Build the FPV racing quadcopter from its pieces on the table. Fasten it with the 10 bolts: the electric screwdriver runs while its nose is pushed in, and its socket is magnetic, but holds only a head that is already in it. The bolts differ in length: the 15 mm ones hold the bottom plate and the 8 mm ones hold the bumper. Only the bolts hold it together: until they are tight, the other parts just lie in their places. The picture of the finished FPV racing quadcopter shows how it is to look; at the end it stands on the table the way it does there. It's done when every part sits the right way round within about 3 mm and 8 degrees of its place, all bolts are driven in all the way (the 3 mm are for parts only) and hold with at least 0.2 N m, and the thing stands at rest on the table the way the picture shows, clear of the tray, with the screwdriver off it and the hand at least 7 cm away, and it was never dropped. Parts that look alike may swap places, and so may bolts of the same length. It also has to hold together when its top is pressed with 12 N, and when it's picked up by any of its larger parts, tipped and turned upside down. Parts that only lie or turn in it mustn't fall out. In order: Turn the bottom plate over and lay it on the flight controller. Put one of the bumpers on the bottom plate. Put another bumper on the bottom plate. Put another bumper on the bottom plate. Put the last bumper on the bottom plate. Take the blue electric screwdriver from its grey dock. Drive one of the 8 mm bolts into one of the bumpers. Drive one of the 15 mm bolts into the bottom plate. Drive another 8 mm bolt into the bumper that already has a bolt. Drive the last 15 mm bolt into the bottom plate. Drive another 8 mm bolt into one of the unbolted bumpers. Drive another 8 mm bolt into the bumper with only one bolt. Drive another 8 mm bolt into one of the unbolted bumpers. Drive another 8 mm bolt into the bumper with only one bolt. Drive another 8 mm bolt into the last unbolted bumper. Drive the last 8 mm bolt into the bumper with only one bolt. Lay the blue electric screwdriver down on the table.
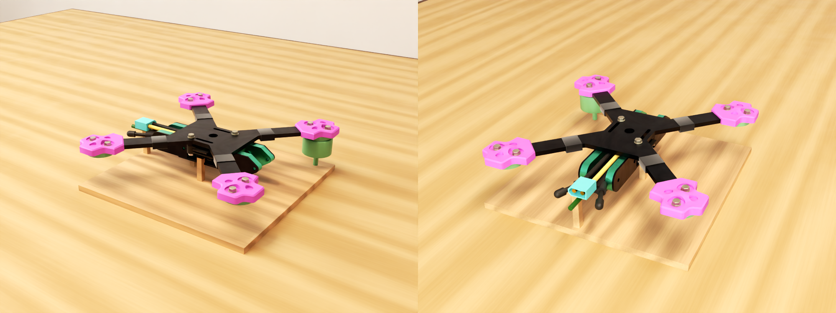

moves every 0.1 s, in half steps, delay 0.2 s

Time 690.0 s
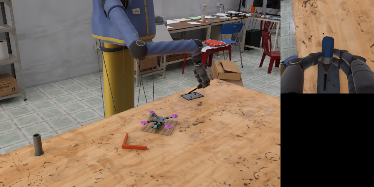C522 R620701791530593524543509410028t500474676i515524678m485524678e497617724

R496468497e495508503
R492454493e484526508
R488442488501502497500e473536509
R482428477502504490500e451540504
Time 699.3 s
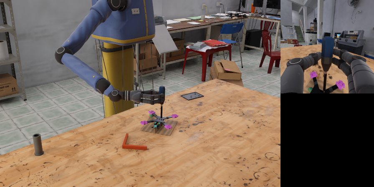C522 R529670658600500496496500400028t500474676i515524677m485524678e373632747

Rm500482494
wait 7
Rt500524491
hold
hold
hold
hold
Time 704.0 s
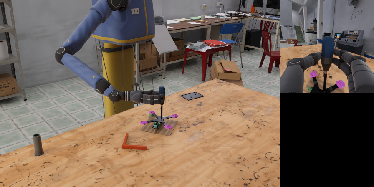C522 R529670658600500496496499400028t500474677i515524677m485524678e373632748

R501502502
hold
hold
hold
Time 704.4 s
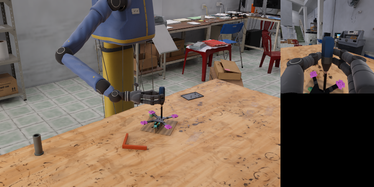C522 R529670658600500496496499400028t500474677i515524677m485524678e374633747

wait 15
R500498504
R498494505
R497494504
hold
R499496503
R499498503
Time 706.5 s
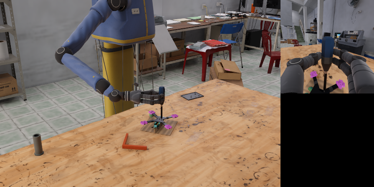C522 R529670658600500496496499400028t500474677i515524677m485524678e373632748

hold
R501500502
hold
R499500503
hold
R499500503
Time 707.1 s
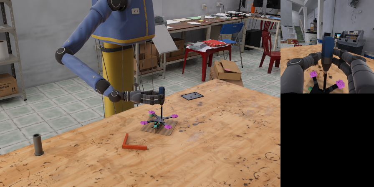C522 R529670658600500496496499400028t500474677i515524677m485524678e374633748

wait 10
Ri500482494
hold
hold
hold
hold
R500496504
R498494505e500494496
R498494505
hold
hold
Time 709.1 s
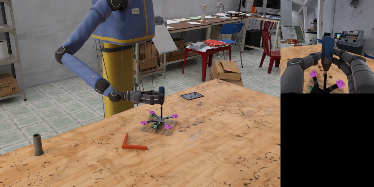C522 R528670658600500496496500400028t500474676i515524677m485524678e373632747

hold
R499496503
R499498503
hold
hold
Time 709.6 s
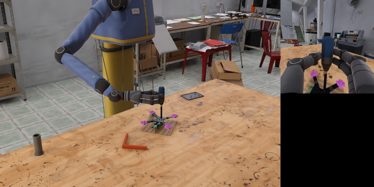C522 R528671658600500496496499400028t500474676i515524677m485524678e373632747

hold
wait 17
R502500504
R502506504
R499510503
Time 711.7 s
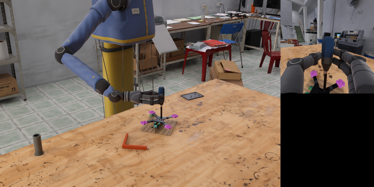C522 R529671658600500496496499400028t500474676i515524677m485524678e373632747

R499512503
R499514503
R500516504
R500510504
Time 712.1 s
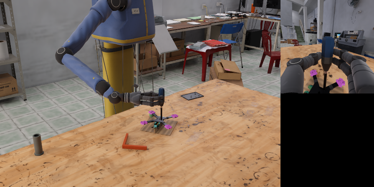C522 R529673658600499496496499400028t500474676i515524677m485524678e374633748

R500506504t500524490
hold
hold
hold
